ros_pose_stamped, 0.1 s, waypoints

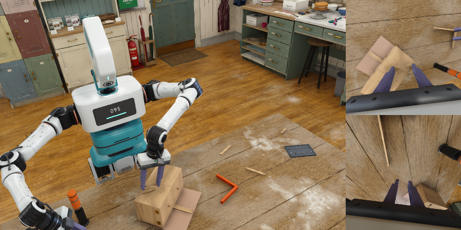R 566 -282 927, 3 46 -88, -93 33 15, 32. L 483 17 982, -4 -22 -98, -2 -98 22, 60. Base. Camera 1274 -194 1854, -77 34 -55, 45 89 -8
right_pose: {position: {x: 0.5661, y: -0.2821, z: 0.9268}, orientation: {x: -0.545, y: 0.804, z: 0.191, w: 0.146}}
right_gripper: {position: 0.0319}
left_pose: {position: {x: 0.4829, y: 0.0171, z: 0.9819}, orientation: {x: 0.994, y: -0.013, z: -0.017, w: 0.110}}
left_gripper: {position: 0.0602}
base: {forward: 0.0000, left: 0.0000, turn_left: 0.000}

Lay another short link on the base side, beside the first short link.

right_pose: {position: {x: 0.5920, y: -0.3191, z: 0.8922}, orientation: {x: -0.593, y: 0.795, z: 0.096, w: 0.081}}
left_pose: {position: {x: 0.4921, y: 0.0203, z: 0.9632}, orientation: {x: 0.997, y: -0.067, z: -0.007, w: 0.025}}
left_gripper: {position: 0.0502}
base: {forward: -0.0001, left: 0.0000, turn_left: 0.000}
